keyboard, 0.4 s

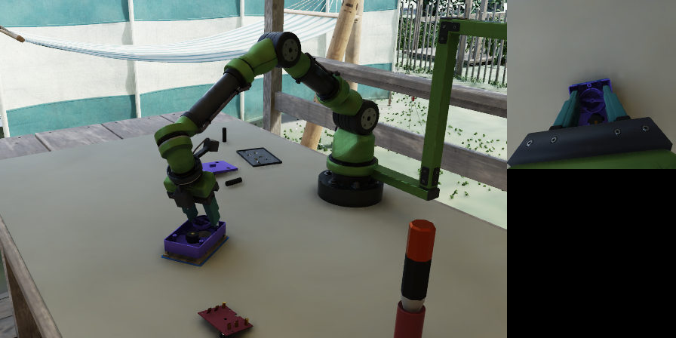R -104 489 1009, 19 90 40, 92 -2 -40, 43. Camera 548, 0 35 94, 100 -1 0

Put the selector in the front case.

> a1 f8 s1 i2 q1 l1 x10
